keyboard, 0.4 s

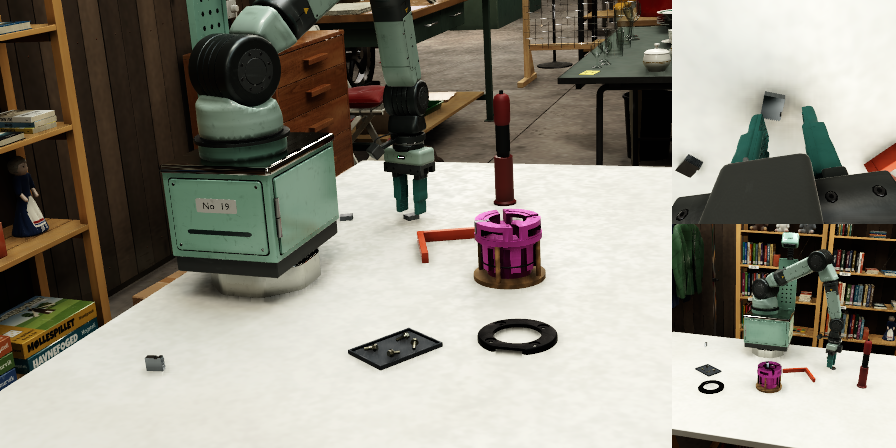R 107 572 1972, -2 100 -2, 75 0 -66, 36. Camera 603, -2 29 96, 100 8 0

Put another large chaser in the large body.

> d7 r8 s19 i3 q34 l1
